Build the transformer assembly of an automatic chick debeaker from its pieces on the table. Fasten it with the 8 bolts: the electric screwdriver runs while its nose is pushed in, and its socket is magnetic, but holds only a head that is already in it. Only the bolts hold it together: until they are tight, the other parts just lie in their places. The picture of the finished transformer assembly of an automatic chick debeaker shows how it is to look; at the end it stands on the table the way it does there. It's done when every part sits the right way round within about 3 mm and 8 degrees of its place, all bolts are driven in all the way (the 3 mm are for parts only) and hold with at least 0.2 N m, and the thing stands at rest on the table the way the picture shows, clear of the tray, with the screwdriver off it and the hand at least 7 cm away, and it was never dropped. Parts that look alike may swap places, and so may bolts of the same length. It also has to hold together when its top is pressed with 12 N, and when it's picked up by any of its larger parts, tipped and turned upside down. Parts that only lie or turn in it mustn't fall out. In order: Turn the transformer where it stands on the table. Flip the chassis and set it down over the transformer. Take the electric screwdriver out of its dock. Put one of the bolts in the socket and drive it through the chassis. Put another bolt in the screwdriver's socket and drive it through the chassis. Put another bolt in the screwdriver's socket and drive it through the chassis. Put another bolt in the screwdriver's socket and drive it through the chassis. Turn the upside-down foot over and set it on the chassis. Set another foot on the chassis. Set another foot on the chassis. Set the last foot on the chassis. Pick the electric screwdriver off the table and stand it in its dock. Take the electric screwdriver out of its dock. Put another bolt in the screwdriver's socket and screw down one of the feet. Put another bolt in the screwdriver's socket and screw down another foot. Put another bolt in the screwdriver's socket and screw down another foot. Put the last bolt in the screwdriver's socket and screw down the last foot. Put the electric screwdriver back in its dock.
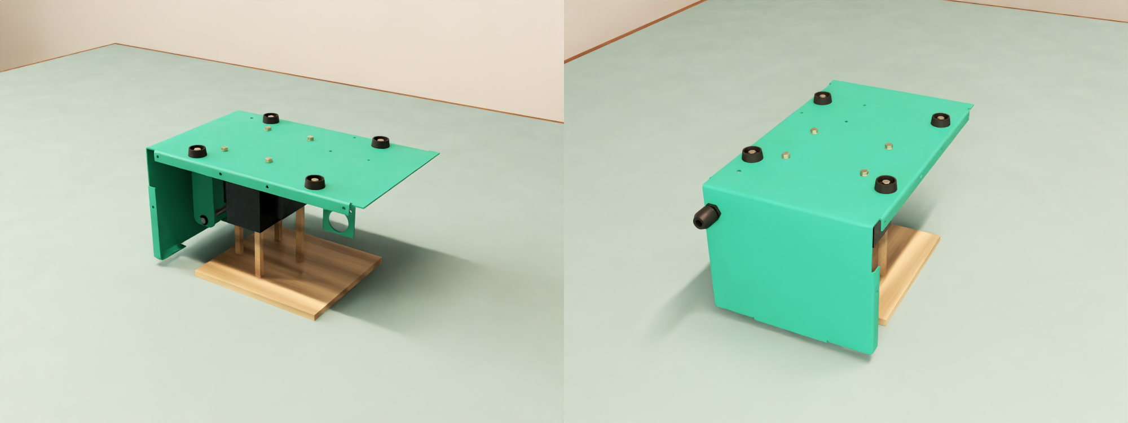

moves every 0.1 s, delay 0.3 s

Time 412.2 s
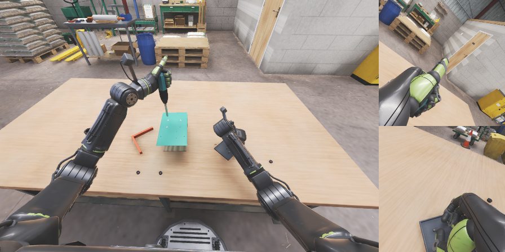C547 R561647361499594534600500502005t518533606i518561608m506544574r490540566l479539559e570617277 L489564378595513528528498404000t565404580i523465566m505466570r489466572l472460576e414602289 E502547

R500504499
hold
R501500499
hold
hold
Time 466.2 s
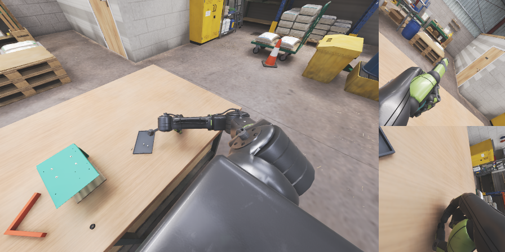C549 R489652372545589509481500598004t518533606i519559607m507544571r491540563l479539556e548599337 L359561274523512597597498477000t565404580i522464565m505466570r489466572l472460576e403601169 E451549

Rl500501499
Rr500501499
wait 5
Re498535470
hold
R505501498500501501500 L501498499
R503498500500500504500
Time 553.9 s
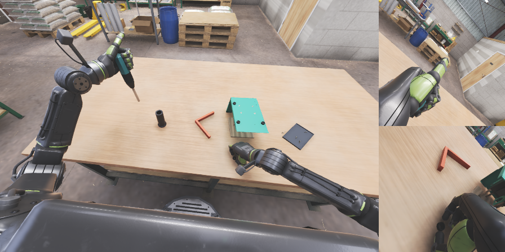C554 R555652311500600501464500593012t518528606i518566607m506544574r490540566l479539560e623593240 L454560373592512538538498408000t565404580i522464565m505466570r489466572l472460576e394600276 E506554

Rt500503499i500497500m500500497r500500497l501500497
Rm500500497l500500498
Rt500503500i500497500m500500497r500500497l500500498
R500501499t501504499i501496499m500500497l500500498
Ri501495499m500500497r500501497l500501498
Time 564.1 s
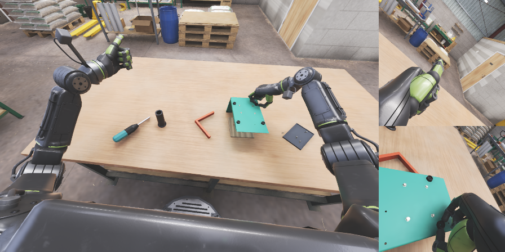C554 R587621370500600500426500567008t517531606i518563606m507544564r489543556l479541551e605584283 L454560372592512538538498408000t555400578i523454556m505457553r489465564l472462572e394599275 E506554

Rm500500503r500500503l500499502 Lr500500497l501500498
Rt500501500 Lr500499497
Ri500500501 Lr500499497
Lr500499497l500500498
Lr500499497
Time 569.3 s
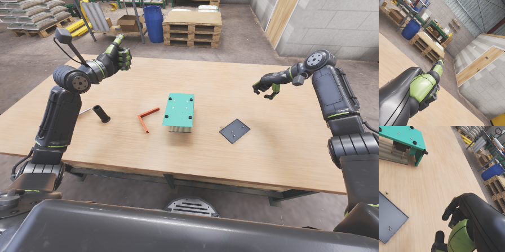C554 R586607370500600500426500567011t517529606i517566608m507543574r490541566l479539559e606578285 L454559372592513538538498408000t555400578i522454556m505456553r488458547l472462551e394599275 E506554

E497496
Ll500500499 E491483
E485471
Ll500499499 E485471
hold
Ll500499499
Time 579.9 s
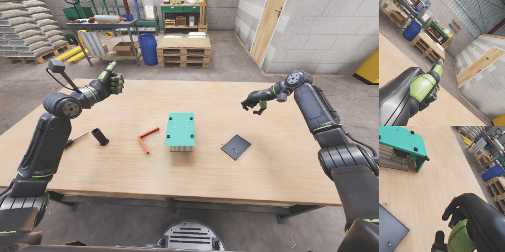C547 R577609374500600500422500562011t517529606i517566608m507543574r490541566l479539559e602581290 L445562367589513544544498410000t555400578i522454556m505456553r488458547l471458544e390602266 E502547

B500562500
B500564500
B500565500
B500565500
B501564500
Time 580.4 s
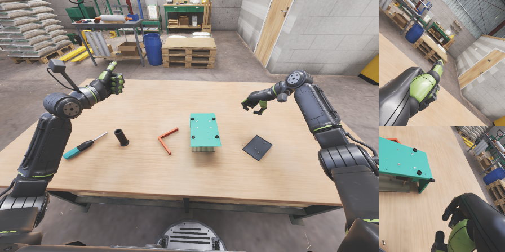C547 R577609374500600500422500562011t517529606i517566608m507543574r490541566l479539559e602581290 L445562367589513543544498410000t555400578i522454556m505456553r488458547l471458544e391602267 E502547

B501562500
B500560501
B499556501
B500551500
B500546500
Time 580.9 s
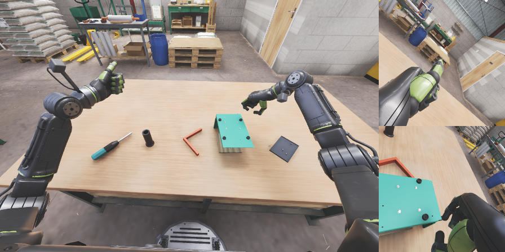C547 R577609374500600500422500562011t517529606i517566608m507543574r490541566l479539559e603581290 L445562367589513543544498410000t555400578i522454556m505456553r488458547l471458544e392602267 E502547

B500539500
B500531500
B500523500
B500516500
B500508500
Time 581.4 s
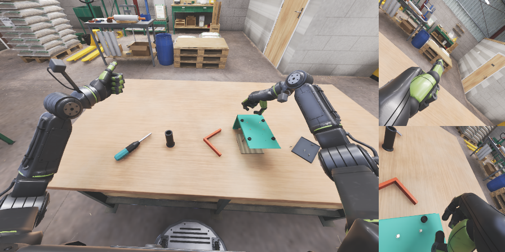C547 R578609374500600500422500562011t517529606i517566608m507543574r490541566l479539559e604581290 L446562367589513543544498410000t555400578i522454556m505456553r488458547l471458544e392602267 E502547

hold
hold
hold
hold
hold
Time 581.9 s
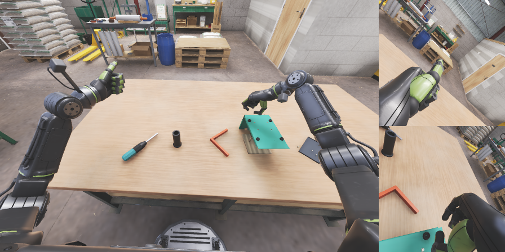C547 R578609374500600500422500562011t517529606i517566608m507543574r490541566l479539559e604581290 L446562367589513543544498410000t555400578i522454556m505456553r488458547l471458544e392602267 E502547

hold
hold
hold
hold
hold
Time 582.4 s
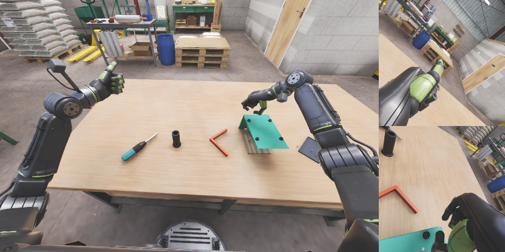C547 R577609374500600500422500562011t517529606i517566608m507543574r490541566l479539559e603581290 L445562367589513543544498410000t555400578i522454556m505456553r488458547l471458544e392602267 E502547

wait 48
Li501500498m500499497r500499498
Lt511509505i500510508m500502501r500500498
Lt518534524i498512538m500507526r501509511l501505503
Lt505567541i497486565m499482564r502504550l504513525
Lt466590541i499437560m499442569r500458576l505496554
Lt449578523i500430530r498426561l502452559
Li501453503m499453512r498439526l500428533
Lt481518498i500483496m500480499r500474501l499442503
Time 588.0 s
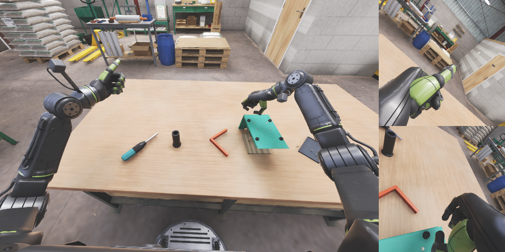C547 R577609374500600500422500562011t517529606i517566608m507543574r490541566l479539559e603581290 L445562367589513543544498410000t572432601i521467595m505464581r489470562l473466550e391602267 E502547

Lt494510498i500494498r500488497
Lt494505498m500496499l499491496
Lt494504499
hold
hold
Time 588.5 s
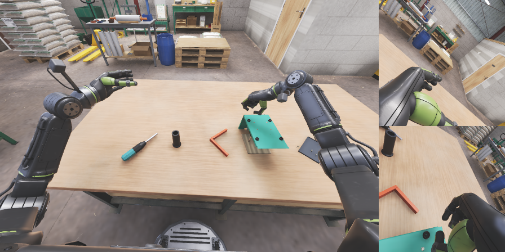C547 R577609374500600500422500562011t517529606i517566608m507543574r490541566l479539559e603581290 L445562367589513543544498410096t521509624i521395624m504395625r488400623l473400605e391602267 E502547

hold
hold
L500500499500501500500t500484501i500510501m500511500r500511500l500507504
L499501498500503501500t500483501i500512501m500512500r500513500l500509505
L499503498499505503500t500486500i500513500m500512500r500512500
L498505497499508505500t500495500i500510500m500511500l501510504
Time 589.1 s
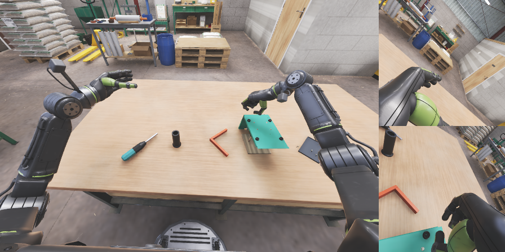C547 R577609374500600500422500562011t517529606i517566608m507543574r490541566l479539559e603581290 L445562367589513543544498410096t515512623i521395624m504394625r487394621l472396602e391602267 E502547

L496507496498512506500t500493500i500502500m500502500r500506500l501507502
L496508495498515507500t500481500i500508501m500505500r500506500
L496509495498516508500t501471497i500513500m500506500l500501500
L496510495498516509500t500504500i500502500m500504500
L497510495499516509500
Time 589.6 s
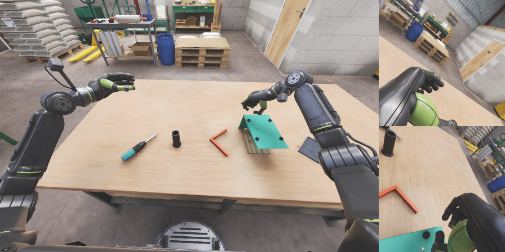C547 R577609374500600500422500562011t517529606i517566608m507543574r490541566l479539559e603581290 L444566366594521529529499404067t515492624i521411625m504410625r488410621l473411609e387597266 E502547

L498510495500517508500
L498510495501517508500
L497510496501516509500
L497510496501516509500
L497510495502516509500
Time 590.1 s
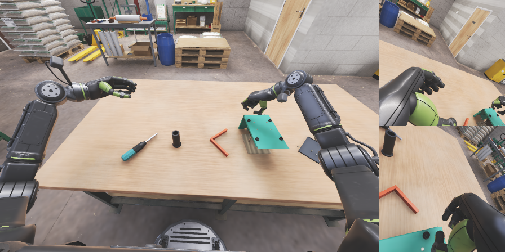C547 R577609374500600500422500562011t517529606i517566608m507543574r490541566l479539559e603581290 L442572363593536498499499400062t515491624i521414626m504414625r488413621l473411609e388593272 E502547

L497511495502516509500
L497511495503516509500
L498511495504517508500
L498511494504517508500
L499511494504516508500
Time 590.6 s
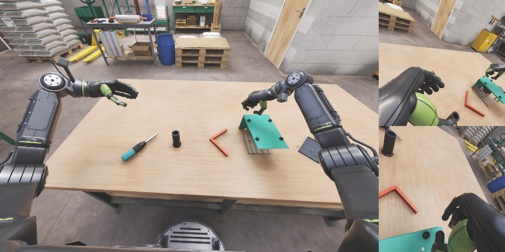C547 R577609374500600500422500562011t517529606i517566608m507543574r490541566l479539559e603581290 L440579360582551473469499405063t515492624i521414626m504414625r488413621l473411609e391588280 E502547

L498511494504516508500
L499512494505516507500
L499512494506516507500
L498512494506516507500
L498511494506516506500
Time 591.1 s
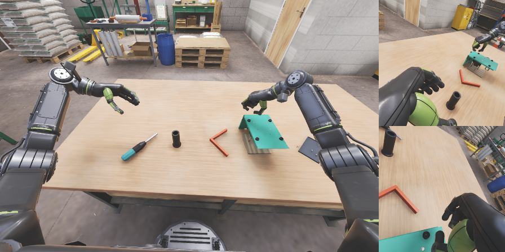C547 R577609374500600500422500562011t517529606i517566608m507543574r490541566l479539559e603581289 L438587356562564454441499419063t515492624i521414626m504414625r488413621l473411609e396583289 E502547

L498512493507516506500
L499512493507517505500
L498512493507516505500
L498513493508516504500e501492504
L498513493508516504500
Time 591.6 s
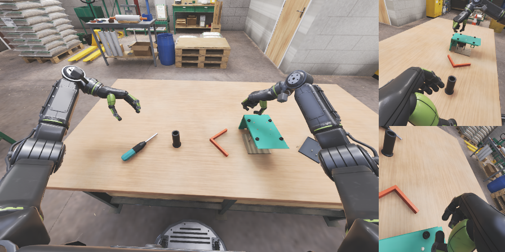C547 R577609374500600500422500562011t517529606i517566608m507543574r490541566l479539559e603581289 L436595353538576448419500441063t515492624i521414626m504414625r488413621l473411609e400580294 E502547

L498512492508516503500e499492502
L498513492508516503500
L497513492509516502500e498496501
L498514492509517501500
L497512492509516501500
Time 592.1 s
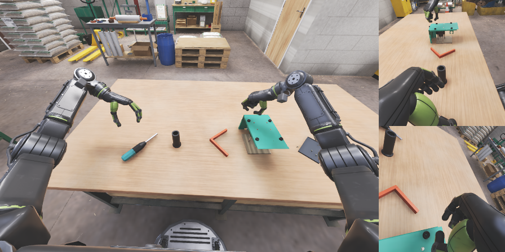C547 R577610374500600500422500562011t517529606i517566608m507543574r490541566l479539559e603581289 L434603350516586451405500468063t515492624i521414626m504414625r488413621l473411609e401578296 E502547

L498513492508516501500e498500499
L497513492508516501500e495496498
L496513491509516500500
L496514491509516498500
L496515491508516498500
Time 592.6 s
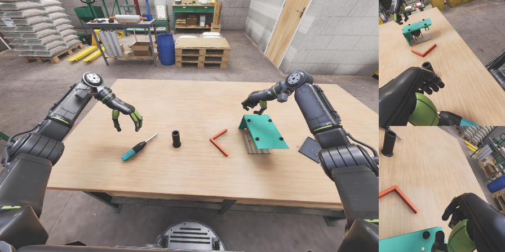C547 R577609374500600500422500562011t517529606i517566608m507543574r490541566l479539559e603580289 L432611347500593463400500499063t515492624i521414626m504414625r488413621l473411609e399577295 E502547

L496514492508516498500
L497515492508516498500
L497515492508517497500
L496514492508517496500
L496514492508516496500
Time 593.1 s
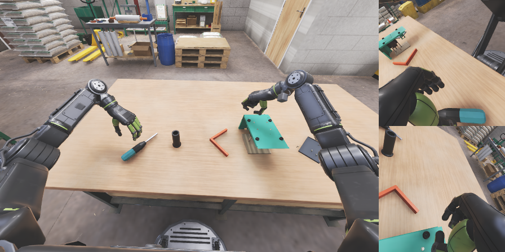C547 R577609374500600500422500562011t517529606i517566608m507543574r490541566l479539559e603581289 L430619343494598480404500530063t515492624i521414626m504414625r488413621l473411609e397579292 E502547

L496513492507515496500
L497512493506513496500
L498510494504510497500
L498506496503507498500
L499503497502505499500
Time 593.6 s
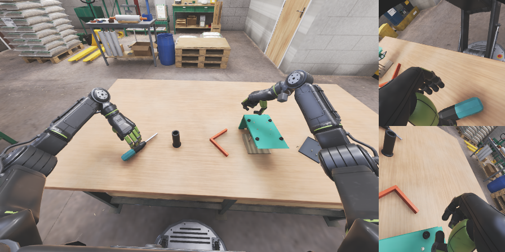C547 R577609374500600500422500562011t517529606i517566608m507543574r490541566l479539559e603581290 L428627340497600496418500557063t515492624i521414626m504414625r488413621l473411609e394582288 E502547

Le499497501
hold
hold
hold
hold
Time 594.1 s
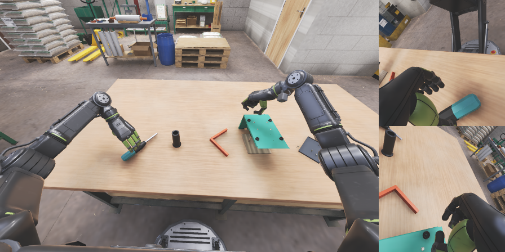C547 R577609374500600500422500562011t517529606i517566608m507543574r490541566l479539559e603580290 L428630339500600500424500565063t515492624i521414626m504414625r488413621l473411609e393583287 E502547

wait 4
L500501499
L499503499
L499508499
L499512499500501500500
L499516499
L499518500500501500500
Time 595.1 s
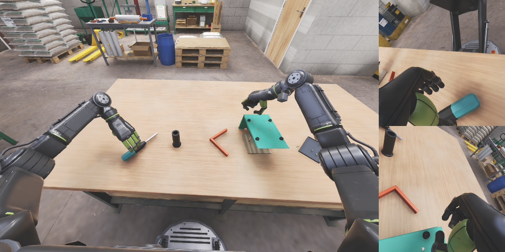C547 R577609374500600500422500562011t517529606i517566608m507543574r490541566l479539559e603580290 L427631339500600500424500565063t515492624i521414626m504414625r488413621l473411609e393583287 E502547

L499518500
L499516499501501500500
L499513498
L499510499
L500507499
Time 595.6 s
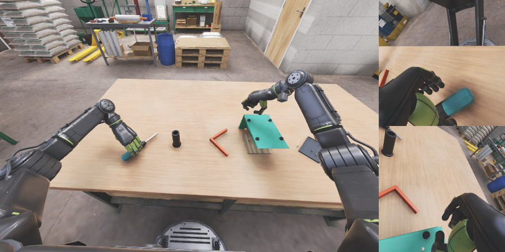C547 R577609374500600500422500562011t517529606i517566608m507543574r490541566l479539559e603580290 L427641339500600500425500566063t515492624i521414626m504414625r488413621l473411609e396586287 E502547

L500506499
L500505499
L500503499
hold
hold
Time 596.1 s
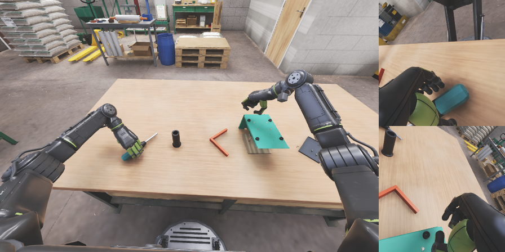C547 R577609374500600500422500562011t517529606i517566608m507543574r490541566l479539559e603580290 L426646339500600501425499566063t515492624i521414626m504414625r488413621l473411609e397588287 E502547

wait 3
Lt500497500i500501500m500502500r500503500l500502500
Lt500495500i500504500m500505500r500505500l500506500
Lt500495500r500505500l500506500
Lt500495500i500504500m500505500r500505500l500506500
Lt500496500i500505500m500505500r500505500l500506500
Lt500496500m500505500r500505500l500506500
Lt500496500i500505500m500505500r500505500l500506500
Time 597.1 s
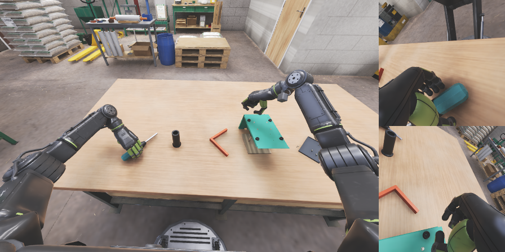C547 R577609374500600500422500562011t517529606i517566608m507543574r490541566l479539559e603580290 L426647339500600501425499566056t515488624i521417626m504418625r488418621l473416609e397588287 E502547

Lt500496500i500505500m500505500r500505500l500506500
Lt500496500i500506500m500505500r500505500l500506500
Lt500496500i500506500m500505500r500505500l500505500
Lt500496500i500506500m500505500r500505500l500505500
Lt500496500i500506500m500505500r500505500l500505500
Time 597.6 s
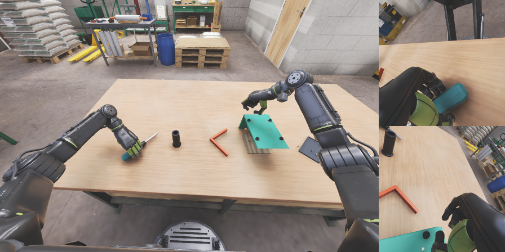C547 R577609374500600500422500562011t517529606i517566608m507543574r490541566l479539559e603580290 L426647339500600501425499566043t515482624i521424626m504426625r488425621l472426609e397588287 E502547

Lt500496500i500506500m500501500r500505500l500505500
Lt500499500i500501500m500499500r500501500l500505500
Lt500489498i500507498m500503499r500501500l500502500
Lt502474492i500515495m500508497r500504499
Lt504462484i499522492m500512496r500506498
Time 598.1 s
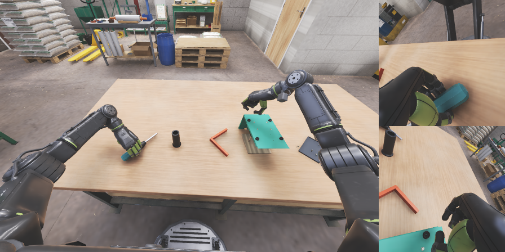C547 R577609374500600500422500562011t517529606i517566608m507543574r490541566l479539559e603580290 L426647339500600501425500566031t515478625i521432626m504431626r488432622l472434609e397588287 E502547

L500499499t504462484i499522492r500507498
Lt504462484i499524492m500513496l500501500
Lr501506498
hold
hold
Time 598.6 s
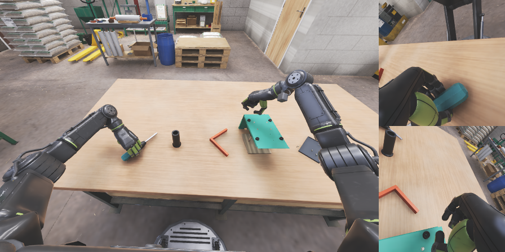C547 R577609374500600500422500562011t517529606i517566608m507543574r490541566l479539559e603580290 L426647339500600501425499567027t516474624i520432626m504432625r487432622l472436609e397588287 E502547

Li500524491
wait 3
L500498499
L500496499
L500493499t503462484
L500490499
L500484498r500504499
L501477498500500499500
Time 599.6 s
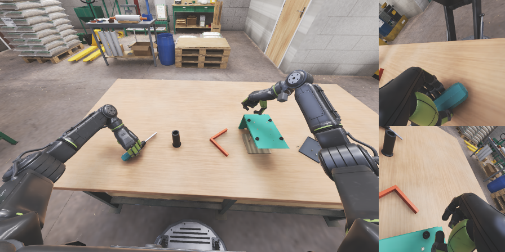C547 R577609374500600500422500562011t517529606i517566608m507543574r490541566l479539559e603580290 L426647339500600500425499567027t516475624i520432626m503433625r488433621l472437609e397588287 E502547

L501470499
L500466500t502462483
L500462500r501505499e495484503
L501459499t501462483e492477504
L500458498t501462484e491473504
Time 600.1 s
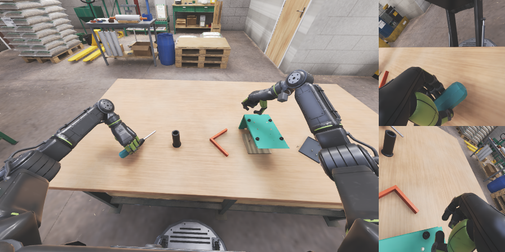C547 R577609374500600500422500562011t517529606i517566608m507543574r490541566l479539559e603580289 L427638339500600500425500567027t516475624i520432626m503433626r487434621l472437609e395585287 E502547

L500459498e493472504
L500458499e495473505
L500458500e497475505
L501459499500499500500e498475505
L502461499499498501500e499474505
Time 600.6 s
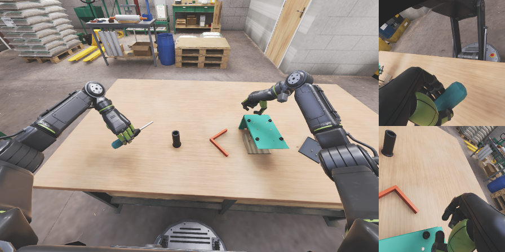C547 R577610374500600500422500562011t517529606i517566608m507543574r490541566l479539559e603581289 L426618339500600500425500567027t516475624i520432626m503433626r488434622l472437609e390574288 E502547

L502467499498496502500t500462484
L503473500496493502500e504484506
L506480502494490503500r500506498
L507487503493487504500e507489508
L508492502492485505500
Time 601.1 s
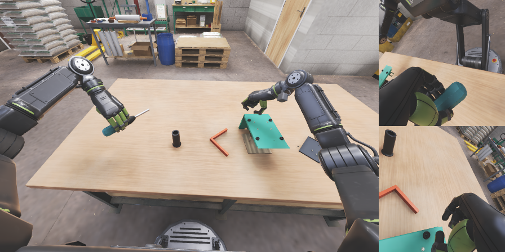C547 R577609374500600500422500562011t517529606i517566608m507543574r490541566l479539559e603580289 L427596339498600498423500564027t516475624i520432626m503433626r488434622l472437609e389560290 E502547

L507491502492485505500
L507492502491485504500m502512495
L507491503491485504500
L507491503491485503500
L507491502490485503500
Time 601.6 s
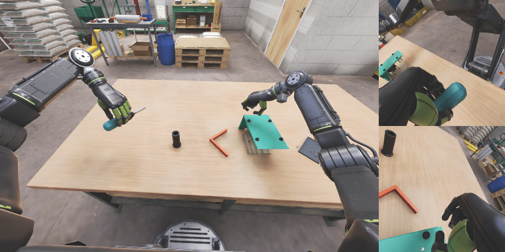C547 R577610374500600500422500562011t517529606i517566608m507543574r490541566l479539559e603581289 L430591340493598482410501544027t515475624i519432626m503433626r487434622l472437609e392556293 E502547

L506492502490485502500m500512495
L506492502491485501500
L506493502491485501500e504497504
Re498501502 L506492502490485501500
L506492502490485500500e503499503
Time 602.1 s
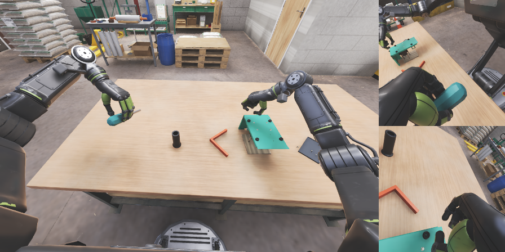C547 R577610374500600500422500562011t517529606i517566608m507543574r490541566l479539559e603581289 L433587341496592462401502516027t515475624i520433626m505433626r487434622l472437609e395556296 E502547

Re499503502 L506493502490485499500i501523492
L505490502491485498500e500498500
Re498502502 L505494501490485498500
L505491502491485497500e497500497
Re498503502 L504496501490485497500
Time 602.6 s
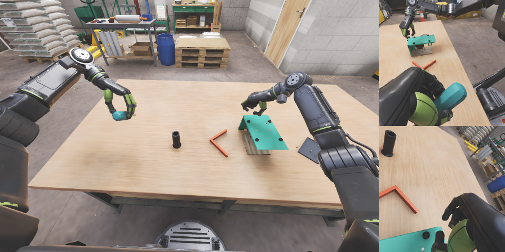C547 R577610374500600501422500562011t517529606i517566608m507543574r490541566l479539559e603581289 L437584343509583445401502487027t515475624i520433626m504433626r487433622l472437609e396556296 E502547

L505491501491485496500
L505494500490485496500i498522492
L505490501491485495500
L504493500492485495500t503462484
L504493500492485494500e488502487
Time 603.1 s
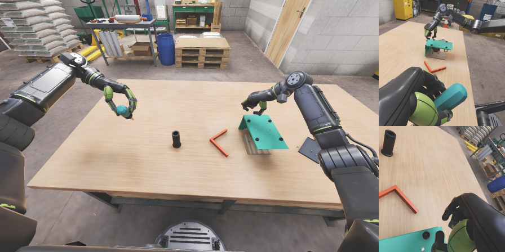C547 R577610374500600500422500562011t517529606i517566608m507543574r490541566l479539559e603581289 L440581344530570435409502459027t514475624i522433626m504433626r487433622l472437609e393558294 E502547

L504493500492485494500
L504493500492485493500
L505493500493485493500
L505493500493484492500e488510483
L505493499494485492500
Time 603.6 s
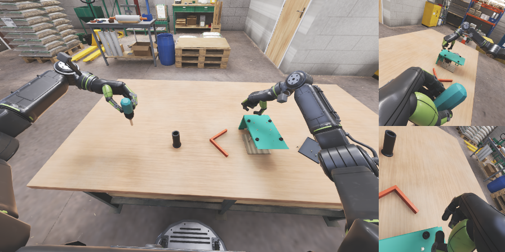C547 R577610374500600500422500562011t517529606i517566608m507543574r490541566l479539559e603581289 L444577345555555437424502435027t514475624i520433626m504433626r487433622l472437609e386560287 E502547

L504494499494485492500t504462484e489514481
L505493499494485491500e491517480
L505494498495485491500e492516480
L506492499496485491500e492512479
L506494499496485490500e493513480
